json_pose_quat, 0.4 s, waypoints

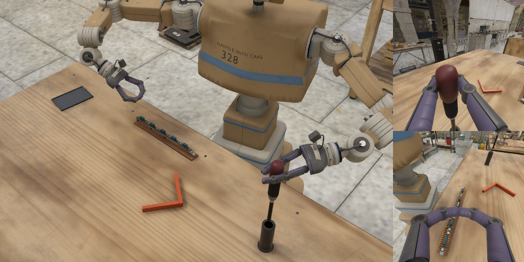R 331 -303 171, 1 87 -50, 100 -1 1, 0, tips 0 -6 130, 0 5 130. L 599 258 324, 56 -81 -17, -82 -57 2, 11, tips 0 -9 149, 0 -37 157. Base. Camera 1392 468 1178, -66 -34 -67, -45 89 -1
{"right": {"position": [0.331, -0.303, 0.171], "rotation": [0.350, -0.614, -0.610, -0.358], "gripper": 0.000, "thumb": [0.000, -0.006, 0.130], "index": [0.000, 0.005, 0.130]}, "left": {"position": [0.599, 0.258, 0.324], "rotation": [0.305, 0.679, -0.349, 0.569], "gripper": 0.011, "thumb": [0.000, -0.009, 0.149], "index": [0.000, -0.037, 0.157]}, "base": [0.000, 0.000, 0.000]}

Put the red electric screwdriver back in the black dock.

{"right": {"position": [0.332, -0.302, 0.171], "rotation": [0.351, -0.612, -0.613, -0.355], "thumb": [0.000, -0.005, 0.128], "index": [0.000, 0.001, 0.128]}, "left": {"position": [0.600, 0.260, 0.323], "rotation": [0.305, 0.680, -0.349, 0.569], "gripper": 0.000, "thumb": [0.010, -0.056, 0.111], "index": [-0.011, 0.022, 0.142]}}
